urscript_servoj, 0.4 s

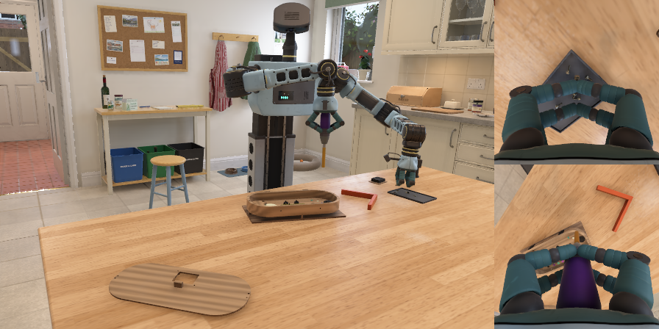R joints 87 25 -78 92 88 -98 8, 480 -51 1005, 1 4 -100, 52 85 4, 0, tips 19 -7 108, 19 9 107, -19 16 108, -19 -14 108. L joints 35 49 -44 87 62 -86 -7, 484 311 781, -1 -8 -100, -85 52 -3, 0, tips 19 5 108, 19 -4 108, -19 -5 108, -19 5 108. Torso joints 691. Base. Camera 1630 -737 1228, -91 32 -25, 33 94 2
servoj([1.5214, 0.4302, -1.3648, 1.6062, 1.5368, -1.7161, 0.1438]) # right
rq_move(255) # right
set_thumb([0.019, -0.007, 0.108]) # right
set_index([0.019, 0.009, 0.107]) # right
set_middle([-0.019, 0.016, 0.108]) # right
set_ring([-0.019, -0.014, 0.108]) # right
servoj([0.6036, 0.8594, -0.7616, 1.5246, 1.0747, -1.4977, -0.1286]) # left
rq_move(255) # left
set_thumb([0.019, 0.005, 0.108]) # left
set_index([0.019, -0.004, 0.108]) # left
set_middle([-0.019, -0.005, 0.108]) # left
set_ring([-0.019, 0.005, 0.108]) # left
set_torso([0.691])
set_base([0.000, 0.000, 0.0000])

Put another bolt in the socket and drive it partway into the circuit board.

servoj([1.3371, 0.5224, -1.2904, 1.7749, 1.5683, -1.4644, -0.0309]) # right
set_thumb([0.019, 0.002, 0.099]) # right
set_index([0.019, -0.005, 0.095]) # right
set_middle([-0.019, -0.001, 0.095]) # right
set_ring([-0.019, 0.001, 0.096]) # right
servoj([0.4104, 0.9770, -0.6597, 1.6982, 1.2571, -1.3351, 0.0867]) # left
rq_move(254) # left
set_thumb([0.019, 0.003, 0.106]) # left
set_index([0.019, -0.001, 0.105]) # left
set_middle([-0.019, -0.002, 0.105]) # left
set_ring([-0.019, 0.002, 0.105]) # left
set_base([0.000, 0.000, -0.0004])
